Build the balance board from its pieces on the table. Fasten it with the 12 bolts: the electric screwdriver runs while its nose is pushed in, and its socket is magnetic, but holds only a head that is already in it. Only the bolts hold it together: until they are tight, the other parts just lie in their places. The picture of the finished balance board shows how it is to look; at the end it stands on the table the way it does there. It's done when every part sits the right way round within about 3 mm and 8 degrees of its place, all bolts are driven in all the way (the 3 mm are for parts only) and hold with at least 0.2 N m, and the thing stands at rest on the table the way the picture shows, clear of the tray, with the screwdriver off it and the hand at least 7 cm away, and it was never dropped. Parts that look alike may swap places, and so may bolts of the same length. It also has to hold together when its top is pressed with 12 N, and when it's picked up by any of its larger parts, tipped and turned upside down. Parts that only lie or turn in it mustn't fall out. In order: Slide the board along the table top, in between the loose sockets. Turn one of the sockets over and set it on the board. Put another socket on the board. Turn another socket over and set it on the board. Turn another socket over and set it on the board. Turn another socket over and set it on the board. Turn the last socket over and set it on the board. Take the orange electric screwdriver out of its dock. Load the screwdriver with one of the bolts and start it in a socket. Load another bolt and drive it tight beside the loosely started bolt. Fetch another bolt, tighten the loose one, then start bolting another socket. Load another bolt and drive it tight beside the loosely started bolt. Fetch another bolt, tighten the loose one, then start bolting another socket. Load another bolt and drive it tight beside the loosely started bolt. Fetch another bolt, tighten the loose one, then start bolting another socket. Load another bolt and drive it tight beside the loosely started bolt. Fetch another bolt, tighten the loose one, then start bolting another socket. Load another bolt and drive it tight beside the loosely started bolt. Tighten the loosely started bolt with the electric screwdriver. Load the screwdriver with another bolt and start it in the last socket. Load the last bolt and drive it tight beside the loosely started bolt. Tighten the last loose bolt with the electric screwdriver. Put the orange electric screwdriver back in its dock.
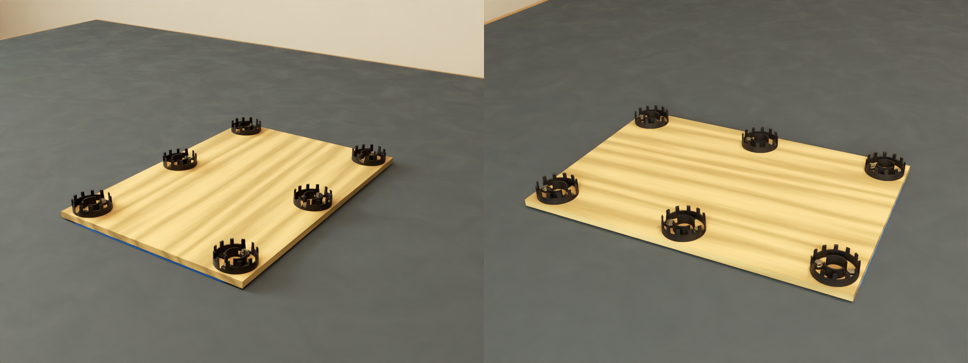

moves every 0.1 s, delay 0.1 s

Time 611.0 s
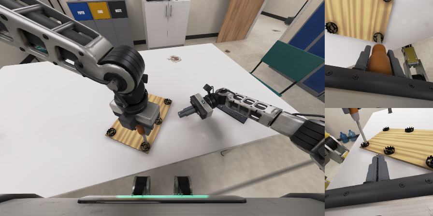C552 R519602319408521467466500594002e603568277 L484582291500600499592500461037e419496296 E500552

L500500499
L500501500
hold
L500500501
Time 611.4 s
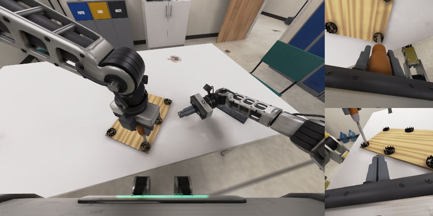C552 R519602319408521467466500594002e603568277 L484582290500600499592500461037e419496296 E500552

L500500500
L500501500
hold
L500500500
L500500500
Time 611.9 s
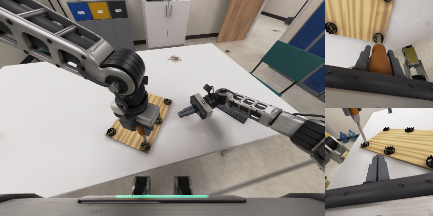C552 R519602319408521467466500594002e603568277 L484583291500600499592500461037e420496297 E500552

L500501500
hold
L500500500
L500500500
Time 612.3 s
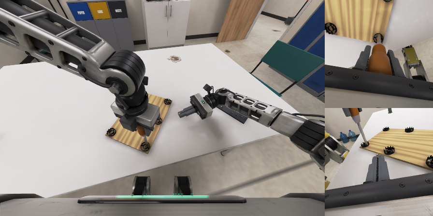C552 R519602319408521467466500594002e603568277 L484583291500600500592500461037e420497297 E500552

hold
L500500500
hold
hold
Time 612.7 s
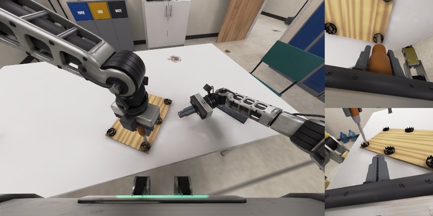C552 R519602319408521467466500594002e603568277 L484584291500600500592500461037e420497297 E500552

hold
hold
hold
hold
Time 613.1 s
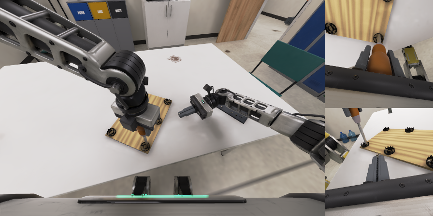C552 R519602319408521467466500594002e603568277 L484584291500600500592500461037e420497297 E500552

L500501500
L500502500
L500503500
L500504500
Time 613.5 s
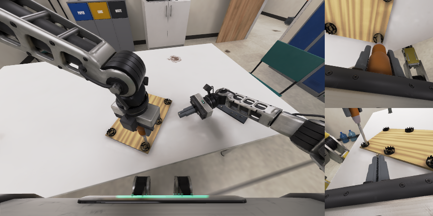C552 R519602319408521467466500594002e602568277 L484584291500600500592500461037e420497297 E500552

L500504500
L500505500
L500505500
L500505500
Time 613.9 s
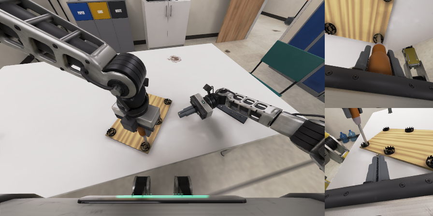C552 R519602319408521467466500594002e602568277 L484585291499600500592500461037e420497297 E500552

hold
hold
hold
hold
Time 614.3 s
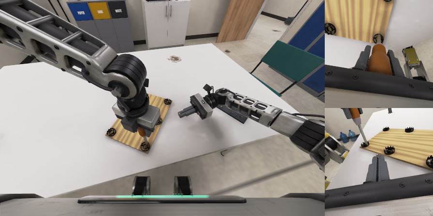C552 R519602319408521467466500594002e602568277 L484585291499600500592500461037e420497298 E500552

hold
hold
L499504500
hold
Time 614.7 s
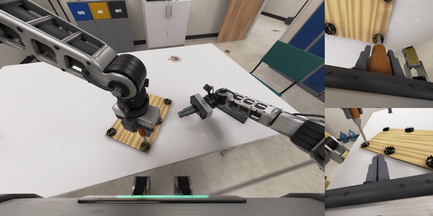C552 R519602319408521467466500594002e602568277 L484585291499600500592500461037e420497298 E500552

hold
hold
hold
L500504500
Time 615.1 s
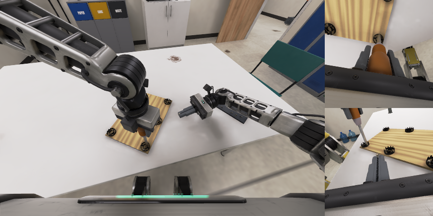C552 R519602319408521467466500594002e602568277 L484585291500600500592500461037e420498298 E500552

hold
hold
hold
hold
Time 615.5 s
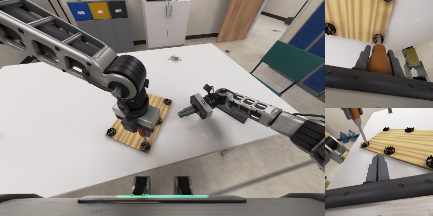C552 R519602319408521467466500594002e602568277 L484586291500600500592500461037e420498298 E500552

hold
L500504499
hold
hold
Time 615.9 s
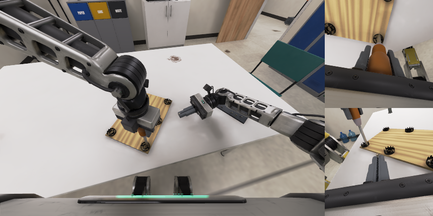C552 R519602319408521467466500594002e603568277 L484586291499600500592501461037e421498298 E500552

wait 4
L500495500
L500479500
L500472500e492486488
L500475501
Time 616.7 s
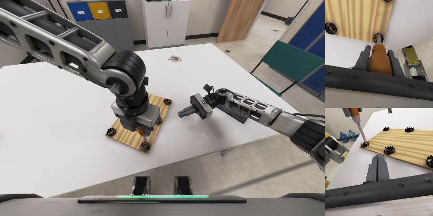C552 R520602318409521465465500594002e604567277 L485581289500600499593500462037e420495293 E500552

R500500500 L500485501
hold
hold
hold
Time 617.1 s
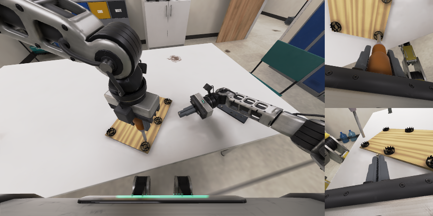C552 R520601318409521465465500594002e604567277 L485574289500600499593500462037e418491290 E500552

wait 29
L501498501
L505496504500499500500
L511493508500498500500
L517489513500497500500
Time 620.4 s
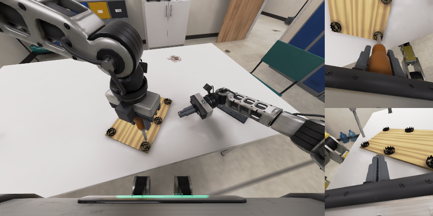C552 R520601318409521465465500594002e604567277 L486573290500600499593500463037e419491290 E500552

L524486518500495500500
L529485523500494500500
L533485526500494499500
L534487529500494499500
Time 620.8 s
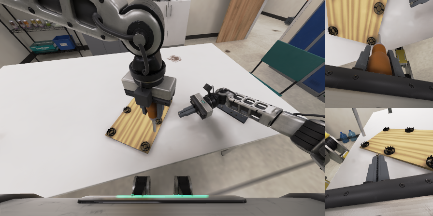C552 R520601318409521465465500594002e604567277 L497567299499600499596500470037e431491294 E500552

L535489530500494500500
L535491529500494500500
L531494525501494499500
L524498520501496499500
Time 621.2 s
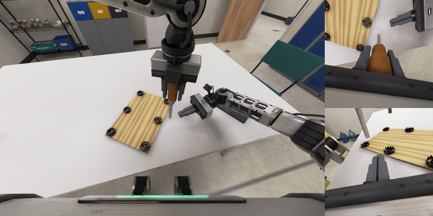C552 R520601318409521465465500594002e604567277 L511563310500600498598500478037e442492297 E500552

L517500514500497500500
L509500508
L504500503
L502500501
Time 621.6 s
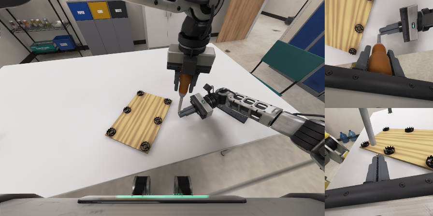C552 R520601318409521465465500594002e604567277 L519563317500600498599500483037e451495298 E500552

L501500501
hold
L500500500
hold
hold
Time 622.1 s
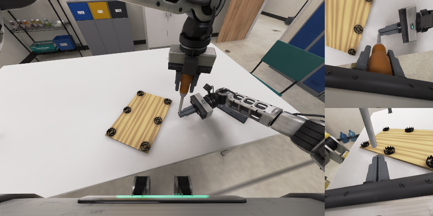C552 R520601318409521465465500594002e604567277 L519563317500600498599500483037e451495298 E500552

L500499500
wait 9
L500501500501499500500
L500504500501497500500
L501505500500496500500
L501506500500496500500
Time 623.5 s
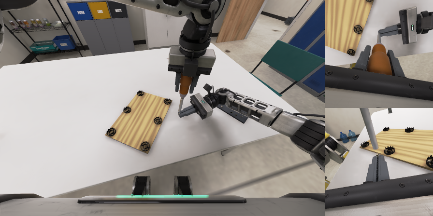C552 R520601318409521465465500594002e604567277 L520565318500600499599500487037e452495298 E500552

L500505500500497500500
L500504499
L500503499e500498499
L500502500
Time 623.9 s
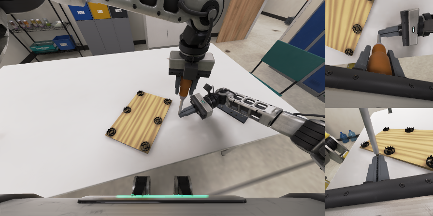C552 R520601318409521465465500594002e604567277 L520567317500600499599500489037e452496299 E500552

L500500500
L500500500
L500500500500499499500
L501500500500497499500
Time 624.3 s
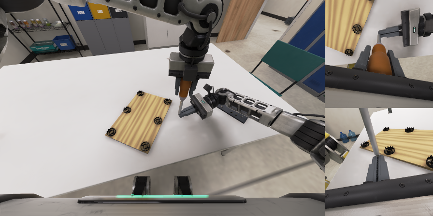C552 R520601318409521465465500594002e604567277 L520568317500600499599500489037e452496299 E500552

L501500500500495500500
R500499500 L501500501500493500500
L500500500500493500500
L499500500501493500500
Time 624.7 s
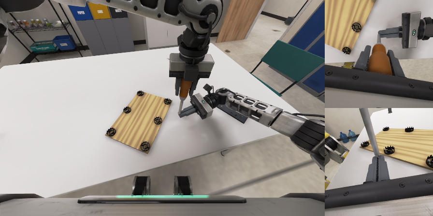C552 R520601318409521465465500594002e604567277 L520568318500600499600500499037e453496298 E500552

L499500499501493500500
L500500499500493500500
L500500500500494500500
L500500501500494500500
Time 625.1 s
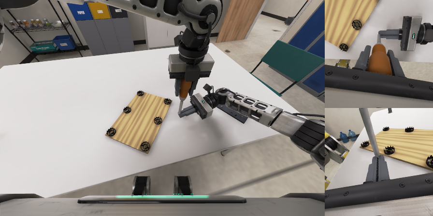C552 R520601318409521465465500594002e604567277 L520568317500600499600500509037e452495298 E500552

L500499501500493500500
L500499500500493500500
L500499500501497500500
L500500500501503500500
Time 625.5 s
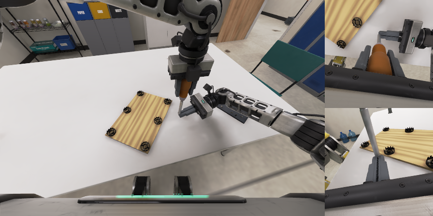C552 R520601318409521465465500594002e604567277 L520568317501600499598500518037e453494298 E500552

L500500500500504500500
L500499500500502500500
L500499500
hold
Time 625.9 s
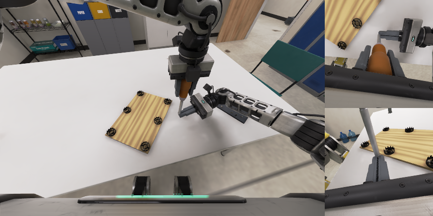C552 R520601318409521465465500594002e604567277 L520568317501600499599500514037e453495298 E500552

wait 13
R500500500500500500515
R500500500500500500507
hold
R502500500 L499497500
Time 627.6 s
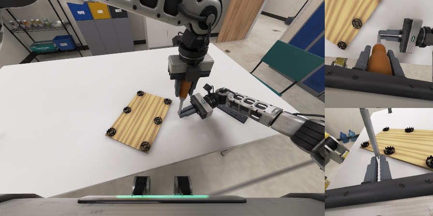C552 R520601318409521465465500594007e604567277 L520568318501600499599500514037e453495298 E500552

R504500501 L498494501500501500500
R508498502497501498500 L491491502500502500500
R512496503492503494500 L482489504500504500500
R519494503484506488500 L470489508500507500500
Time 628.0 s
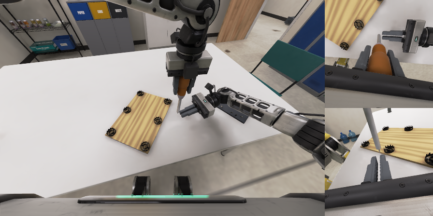C552 R522601318409522466466505594007e604566277 L517566318501600499599500512037e451494298 E500552

R525493502477509483500e518476497 L461490512500509500500
R529491502470514478500 L455495515500510500500
R533491502464519474500 L451500516500511500500
R535492502462522474500 L449505514499512501500
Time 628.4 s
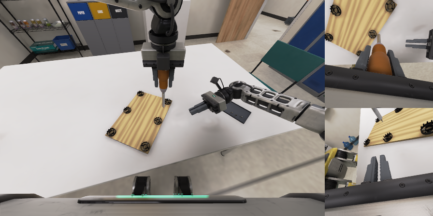C552 R534598321411536472492547588007e611558275 L499564326501600500600499496037e435494300 E500552

R536493501462525474500 L449507512500512501500
R537496500462528475500 L450510512500511500500e463509490
R537498501464531476500 L452511513500511500500
R537500502465534478500 L456515514500511500500
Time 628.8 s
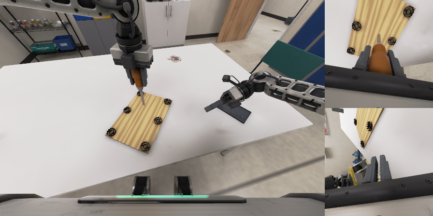C552 R552595320421558480550580534007e622542268 L474568330501600499597499477037e414499292 E500552

R537500503467536479500 L460520514500511500500
R537501503469537480500 L467520512500509501500
R537501503470539482500 L476516509500507501500
R537502502472542484500 L486510505500504500500
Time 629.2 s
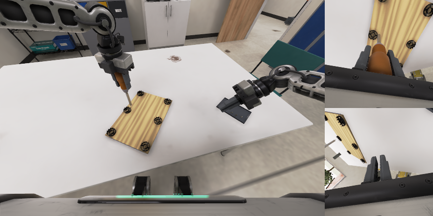C552 R569595322433574491571559461007e627536261 L459576335500600499593500464037e406505290 E500552

R538503502474544485500 L493506502500502500500
R538506503476545486500
R537508503478546488500 L499500500
R536510503481548490500
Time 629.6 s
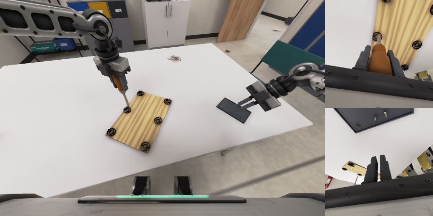C552 R583597323446584502539527412007e629533255 L457578335500600499593499462037e405506289 E500552

R535512502483548491500
R529515502487542494500 L500499500
R522517504491535496500
R513518504494524497500e500498502
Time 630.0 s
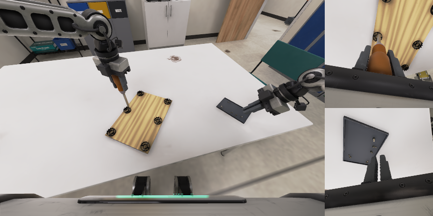C552 R597603325461591513476504403007e630532250 L457578335500600499593499462037e405506289 E500552

R506517503497514499500
R500512503499507500500
R498510500
hold
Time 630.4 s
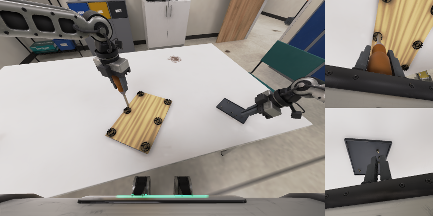C552 R599611326466593516456500410007e628534251 L457579338500600499592499461037e404507293 E500552

R500501500
hold
hold
hold
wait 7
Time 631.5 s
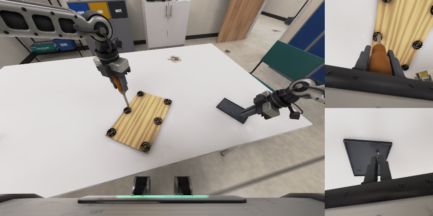C552 R599611326466593516456500410007e628534251 L457579338500600499592499461037e404507293 E500552

hold
hold
hold
hold
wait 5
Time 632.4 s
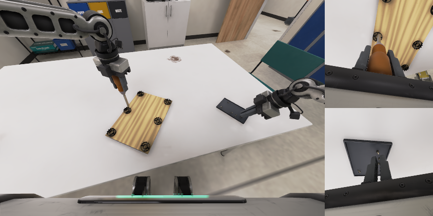C552 R599611326466593516456500410007e628534251 L457579338500600499592499461037e404507293 E500552

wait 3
R499501500 L499500500
R499503501 L498501501
R498505501500500499500 L497503500
R498508501 L498505500
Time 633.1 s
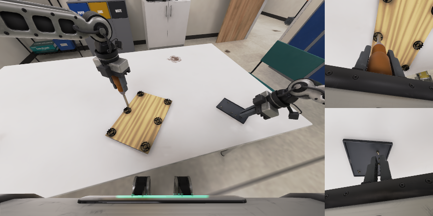C552 R599612326467593516456500410007e628534252 L456580338500600499592500461037e404508293 E500552

R497508501 L500505500
R498506501 L501504500
R499504500 L501502500
R499502500 L500501500
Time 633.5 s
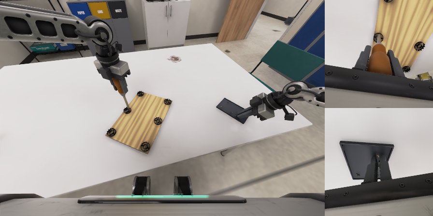C552 R598615327467593516456500410007e628535253 L456582338500600499592500461037e404508293 E500552

R499501500
L500500500
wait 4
L500500500
L501500500
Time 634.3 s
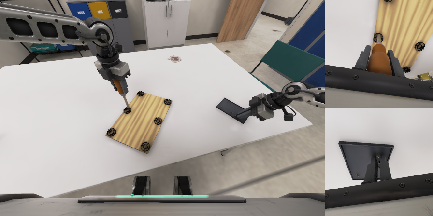C552 R597615327467593516456500410007e628535253 L456583338500600499592499461037e404509293 E500552

L501500500
L500500500
hold
hold
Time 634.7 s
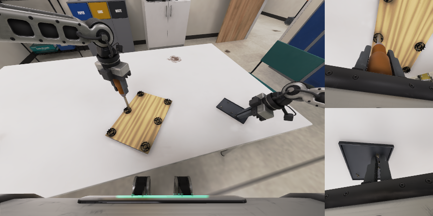C552 R597615327467593516456500410007e628535253 L456583338500600499592499461037e404509294 E500552

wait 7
R500501499499500500503
R500501499499500500503
R500501500500500500497 L501499500
hold
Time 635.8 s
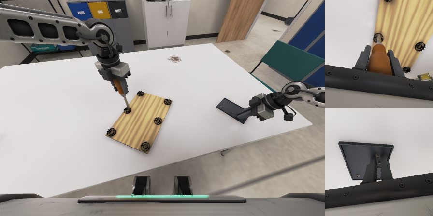C552 R597615327467593516456500410010e628535253 L456583338500600499592499461037e404509293 E500552

L502499500
L502499501
hold
hold
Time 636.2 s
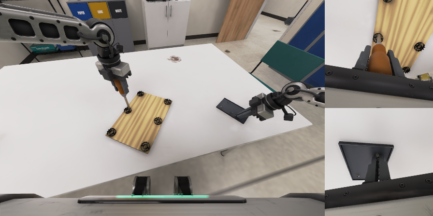C552 R598615327467593516456500410004e628535253 L457583338500600499592500461037e404509294 E500552

R500501500500500500495 L501500500
hold
L500500500
hold
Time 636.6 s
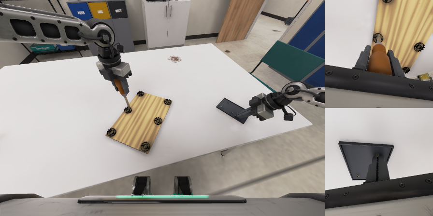C552 R597615327467593516456500410002e628535253 L457583339500600499592499461037e405509294 E500552

hold
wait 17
R500499500
R500496500
R498491500501497500500 L500500500
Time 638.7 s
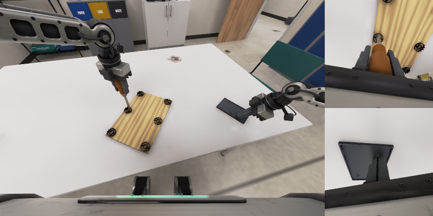C552 R597615327467593516456500410002e628535253 L457584339500600499592499461037e404509294 E500552

R496487500502493500500 L500500499
R490484500504485500500
R483483499505476500500 L501500499
R477483499508467501500 L501500500
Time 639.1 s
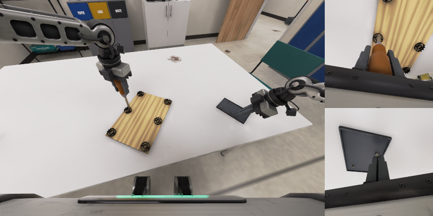C552 R594609326465592514472504404002e628534252 L457584338500600499592500461037e404509294 E500552

R473485498512461502500 L501500501
R470486496514458504500 L500500501
R469487495515456504500 L498500500
R469488496516456505500e497499511
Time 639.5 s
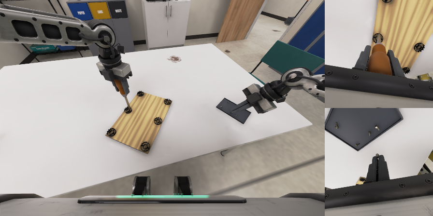C552 R580602325454589505539525411002e627534256 L457584339500600499592499461037e404509294 E500552

R468490497518457507500 L499500499
R467493498519458508500 L501500499
R466497497520459509500
R465497497522460510500 L501501500
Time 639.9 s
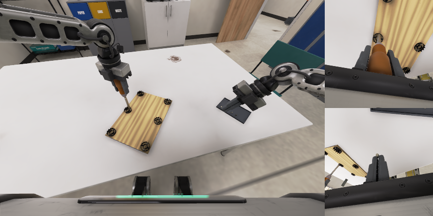C552 R565598324444583496577551462002e625535262 L457584338500600499592500461037e404509294 E500552

R466497496523460511500 L500501501
R467497496523461512500
R467497497524462513500 L499502500
R467498498526464514500e491508514
